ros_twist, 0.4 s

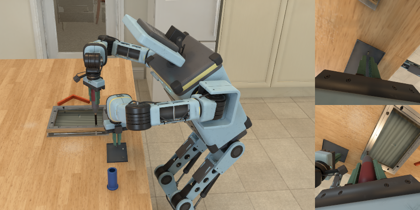R 472 -177 195, 0 0 -100, 41 -91 0, 34. L 409 -20 35, 0 0 -100, -100 3 0, 10. Base. Camera 808 1388 1043, -35 -81 -48, -93 38 4

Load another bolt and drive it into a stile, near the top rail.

right_twist: {linear: {x: -0.001, y: 0.000, z: -0.017}, angular: {x: 0.00, y: 0.00, z: 0.00}}
right_gripper: {position: 0.025}
left_twist: {linear: {x: 0.000, y: 0.000, z: 0.000}, angular: {x: 0.00, y: 0.00, z: 0.00}}
left_gripper: {position: 0.010}
cmd_vel: {linear: {x: 0.000, y: 0.000}, angular: {z: 0.000}}
